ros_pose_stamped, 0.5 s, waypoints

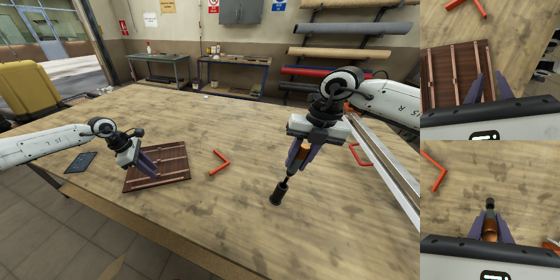R 515 -197 989, 0 0 -100, -17 -98 0, 30. L 484 330 861, 16 -32 -93, -90 -44 0, 34. Base. Camera 155 17 1340, 77 15 -62, 20 -98 0
right_pose: {position: {x: 0.5149, y: -0.1971, z: 0.9889}, orientation: {x: -0.996, y: 0.088, z: -0.002, w: 0.001}}
right_gripper: {position: 0.0301}
left_pose: {position: {x: 0.4845, y: 0.3295, z: 0.8611}, orientation: {x: 0.834, y: -0.521, z: 0.155, w: 0.097}}
left_gripper: {position: 0.0342}
base: {forward: 0.0000, left: 0.0000, turn_left: 0.000}

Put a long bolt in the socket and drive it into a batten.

right_pose: {position: {x: 0.5143, y: -0.1964, z: 1.0459}, orientation: {x: -0.996, y: 0.088, z: -0.001, w: 0.001}}
right_gripper: {position: 0.0003}
left_pose: {position: {x: 0.4843, y: 0.3296, z: 0.8612}, orientation: {x: 0.834, y: -0.521, z: 0.155, w: 0.097}}
base: {forward: 0.0001, left: 0.0000, turn_left: 0.000}
